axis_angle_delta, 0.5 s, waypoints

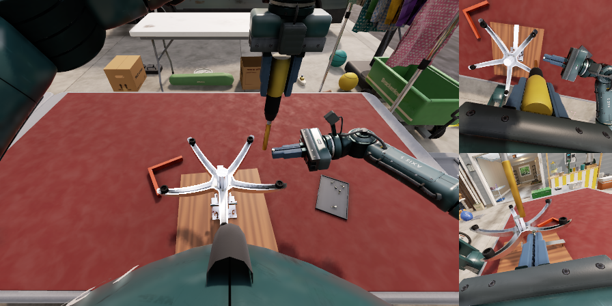R 472 -126 209, 0 98 -18, 100 0 1, 2. L 454 -87 407, -1 0 -100, 0 -100 0, 34. Base. Head 0 47. Camera 109 0 599, 68 0 -73, 0 -100 0

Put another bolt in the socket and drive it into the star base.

right position: -0.8 2.5 0.8; rotation: 0.91 0.40 -0.11 1.2; gripper: 0.0
left position: 0.0 0.1 0.0; rotation: 0.04 0.74 0.67 0.1; gripper: 0.0
base: 0.0 0.0 0.0
head: 0.1 -0.1
